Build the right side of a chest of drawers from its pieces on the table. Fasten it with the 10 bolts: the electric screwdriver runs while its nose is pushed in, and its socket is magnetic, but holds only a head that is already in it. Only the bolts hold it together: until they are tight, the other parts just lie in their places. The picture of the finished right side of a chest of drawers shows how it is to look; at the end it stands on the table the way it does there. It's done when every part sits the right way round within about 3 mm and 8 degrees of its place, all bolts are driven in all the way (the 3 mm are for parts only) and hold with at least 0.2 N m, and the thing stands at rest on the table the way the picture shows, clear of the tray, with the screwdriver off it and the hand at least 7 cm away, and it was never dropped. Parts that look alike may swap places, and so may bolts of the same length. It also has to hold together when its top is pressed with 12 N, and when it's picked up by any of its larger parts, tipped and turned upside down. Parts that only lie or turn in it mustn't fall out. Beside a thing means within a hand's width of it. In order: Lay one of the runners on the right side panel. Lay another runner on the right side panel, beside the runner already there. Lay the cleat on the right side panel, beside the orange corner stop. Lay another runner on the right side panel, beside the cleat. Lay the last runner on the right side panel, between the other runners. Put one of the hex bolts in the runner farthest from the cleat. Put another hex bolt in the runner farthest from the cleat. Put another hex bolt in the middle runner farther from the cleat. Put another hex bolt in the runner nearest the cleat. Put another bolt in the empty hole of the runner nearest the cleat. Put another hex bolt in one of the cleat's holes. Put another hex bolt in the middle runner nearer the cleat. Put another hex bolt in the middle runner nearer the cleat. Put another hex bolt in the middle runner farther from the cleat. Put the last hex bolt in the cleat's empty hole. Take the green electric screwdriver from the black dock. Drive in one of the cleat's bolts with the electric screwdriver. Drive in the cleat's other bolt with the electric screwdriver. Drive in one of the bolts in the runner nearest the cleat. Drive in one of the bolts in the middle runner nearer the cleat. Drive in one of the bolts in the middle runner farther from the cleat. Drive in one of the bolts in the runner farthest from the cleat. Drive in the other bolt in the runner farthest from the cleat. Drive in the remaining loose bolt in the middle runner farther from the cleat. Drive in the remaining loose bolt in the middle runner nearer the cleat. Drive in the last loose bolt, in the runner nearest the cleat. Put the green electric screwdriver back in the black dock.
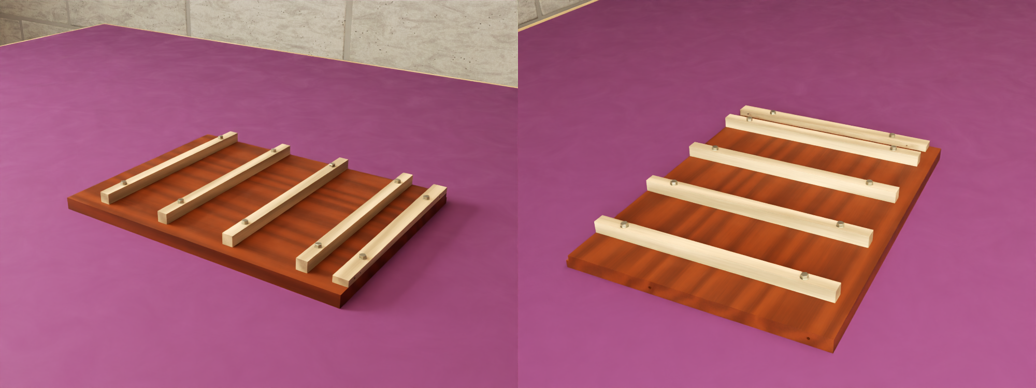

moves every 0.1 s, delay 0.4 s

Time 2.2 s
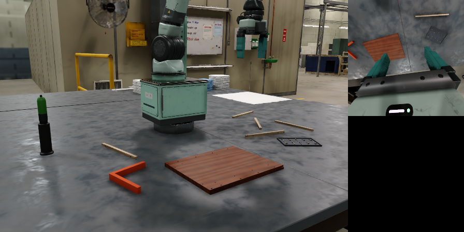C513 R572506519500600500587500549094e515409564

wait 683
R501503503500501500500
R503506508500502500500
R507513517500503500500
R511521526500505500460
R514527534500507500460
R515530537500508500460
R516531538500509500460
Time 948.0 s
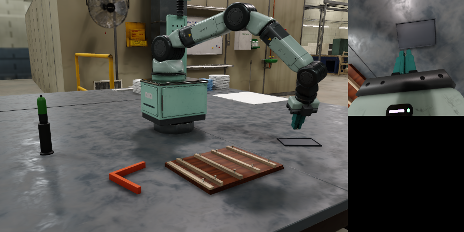C513 R614570513502591540600494508006e560464526

R464496485491485495500
R463497484491485494500
R463498484492485494500
R463498485493485493500
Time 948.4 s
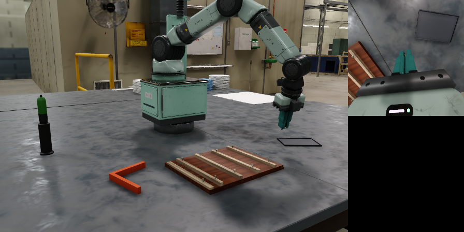C513 R599568506500597526594492532006e552453526

R463498484493484492500
R464499483493485492500
R465500483493485492500
R463500483494485492500
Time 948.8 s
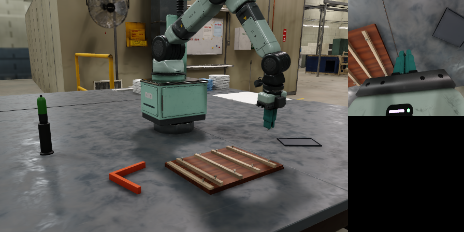C513 R583567499504599514584489554006e540444523

R461501483495485491500
R462501483496485490500
R462502483496485490500
R462503482497485490500
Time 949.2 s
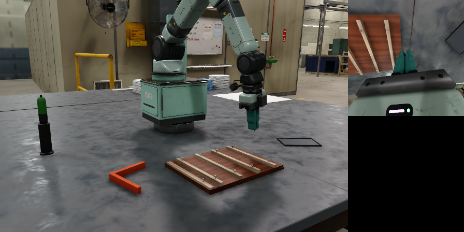C513 R567567492514599506567486573006e523439516

R461503481497485490500
R462503482498486489500
R460505481499485489500
R460506481499485489500
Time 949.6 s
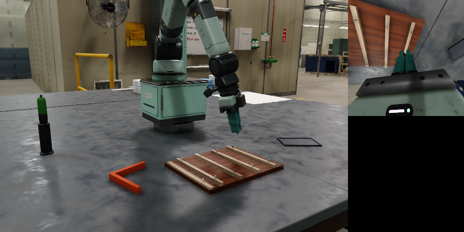C513 R550567485527596505546483587006e497442508

R460507481500485489500
R461507482501485489500
R461508481501485489500
R462509481502486489500
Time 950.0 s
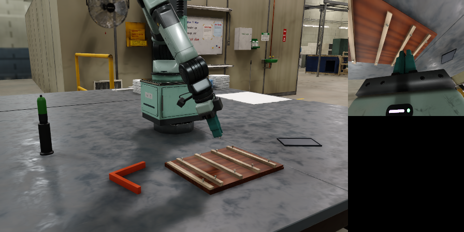C513 R533569477541591510522480595006e467454505

R464512481503486490500
R464517481503486490500
R469519485503488492500
R477517490502492494500
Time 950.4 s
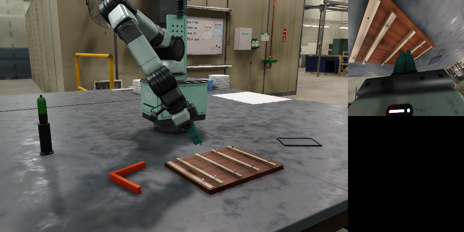C513 R516572468552583521497477597006e448473506

R487515493502495497500
R493514496501497499500
R498510498500498500500
R500504499
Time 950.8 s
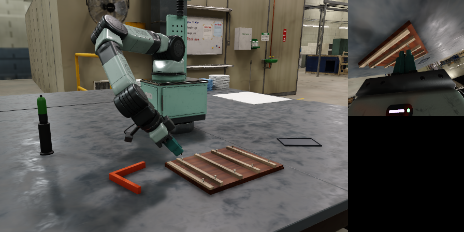C513 R502579461558574535475474594006e445491504

hold
R500500500
hold
hold
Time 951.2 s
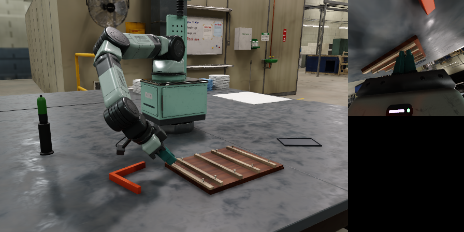C513 R499584460558572539471474592006e447496502

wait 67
R500501500
hold
R500502500
hold
R500502500
hold
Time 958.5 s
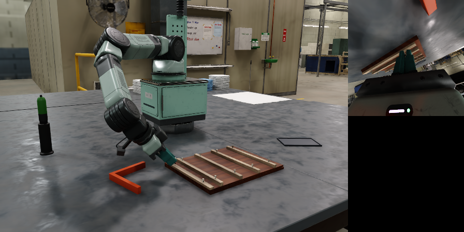C513 R499584460558572539471474592006e447496502

R500502500
hold
R500502500
R500502500
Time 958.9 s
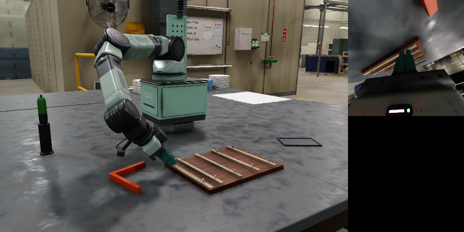C513 R499585460558572539471474592006e447497502

R500502500
R500503500
R500503500
R500502500
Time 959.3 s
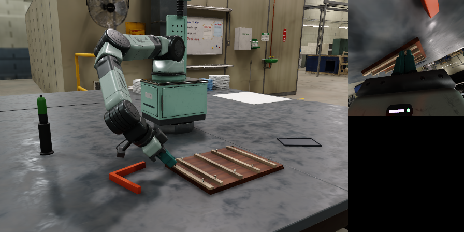C513 R499586460558572539471474592006e447498502

R500501500
hold
hold
hold
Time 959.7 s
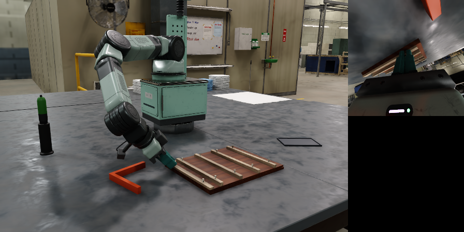C513 R499587460558572539471474592006e447498502

hold
Re508492496
hold
hold
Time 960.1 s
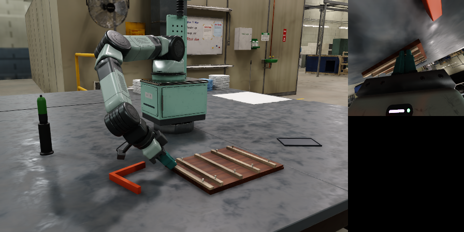C513 R499587460558572539471474592006e447498502

hold
hold
hold
hold
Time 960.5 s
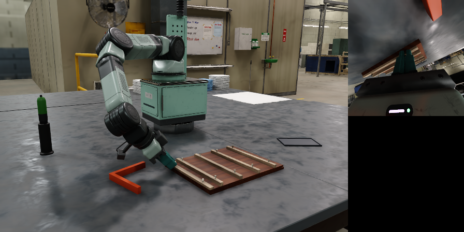C513 R499587460558572539471474592006e449496501

hold
hold
hold
hold
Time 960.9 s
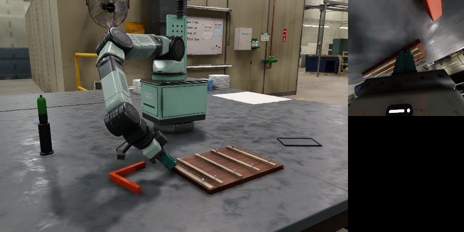C513 R499587460558572539471474592006e449496501

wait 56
R500500500500500500514
R500500500500500500508
hold
hold
hold
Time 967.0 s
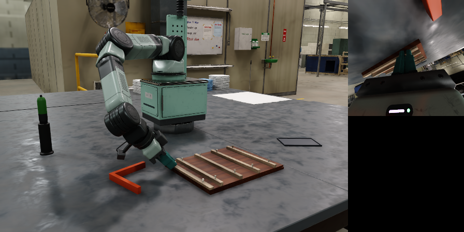C513 R499587460558572539471474592006e449496501

hold
hold
hold
hold
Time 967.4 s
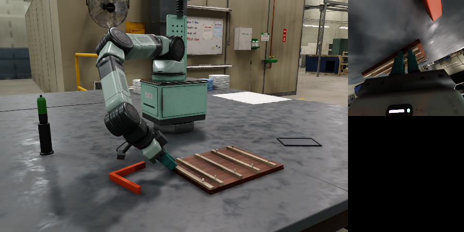C513 R499587460558572539471474592014e449496501

hold
hold
hold
hold
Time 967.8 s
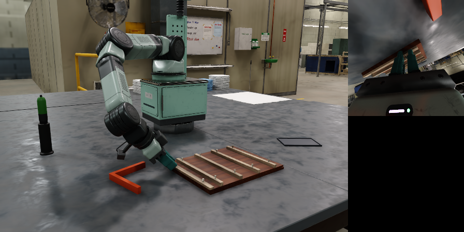C513 R499587460558572539471474592014e449496501

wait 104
R500498500
R500492500
R499482500
R496469501
R492459502499500501500
R487456504498499502500
R481454506498499503500
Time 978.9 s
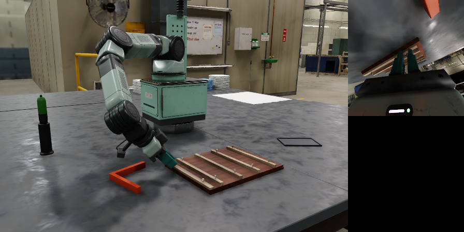C513 R499583460558572539471474592014e448493502

R476456508498499503500
R471460509497499504534
R466463511497498505500
R462466514496498505500
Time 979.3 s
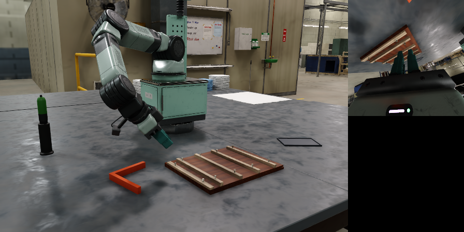C513 R493564461555575537471475593014e444477507

R460471516496498506500
R456474516495498507500
R454478515495498507500
R453481515495499507500
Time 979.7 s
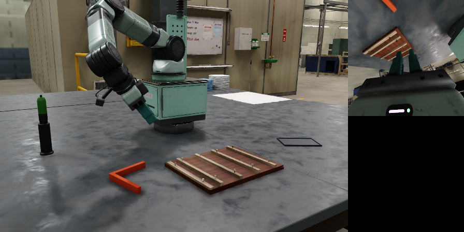C513 R479548466549580534471479593034e439461517

R451484516495499507500
R452488516495498507500
R453490517495498507500
R451490517495499508500e492488526
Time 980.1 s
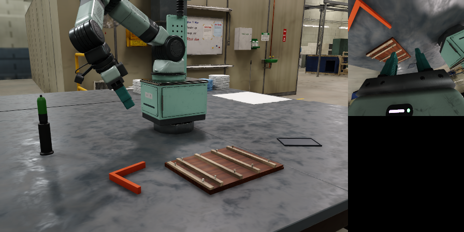C513 R459538473540587528471483594048e436449529

R451492517495499508500
R449494517494499508500
R450495518494499508500
R449496518494499508500
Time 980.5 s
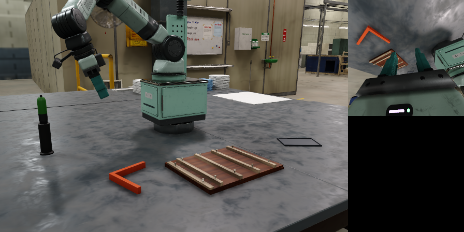C513 R439533480529593522470487595048e433442540

R448498518494499508500
R450500517495499508500
R450503517494500508500
R452506515494500508500
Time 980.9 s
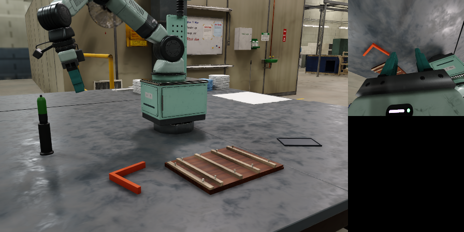C513 R416531488518597513470492595048e430439550

R456508515495500507500
R464508513496500506500
R477508508497500504500
R487506504
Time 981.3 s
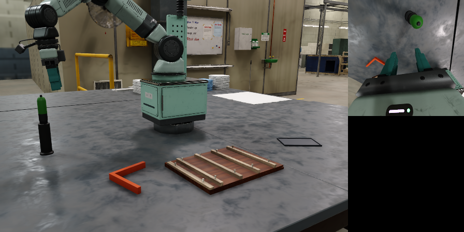C513 R395532495507600505470497595048e426439558

R495503502
R499501501500500501500
hold
hold
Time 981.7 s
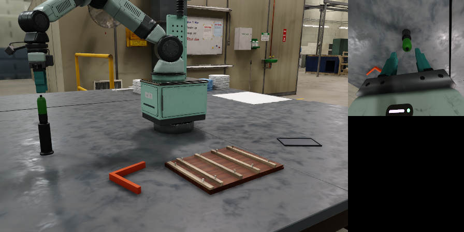C513 R383535500501600501470500596048e423442561

hold
hold
hold
hold
hold
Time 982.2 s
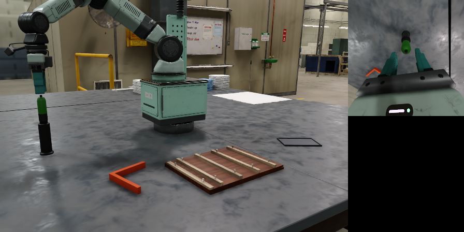C513 R383536500500600501470499596048e423442561

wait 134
R500503500
R499508500
R499517500
R499526500e490514499
R499532500
R498532500
R500527499
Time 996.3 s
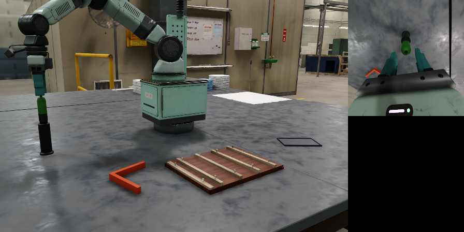C513 R383539500500600501470499595048e422443560

R500520500
R501513500
R501508500
R500506500
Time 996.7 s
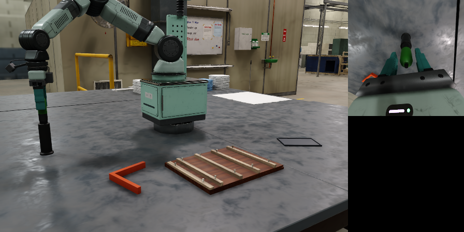C513 R382552500500600501470499595048e418450559

R500504500
R500502500
hold
R500500500500500500460
